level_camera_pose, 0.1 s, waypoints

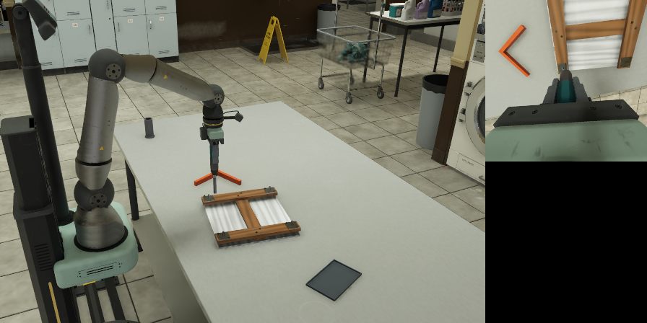R -94 721 1448, 0 100 0, 25 0 -97, 27. Base. Camera 919, 0 45 89, 100 0 0
R476680612500600500525500403027 B500500500

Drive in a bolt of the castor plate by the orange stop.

R475681612500600500525500403017
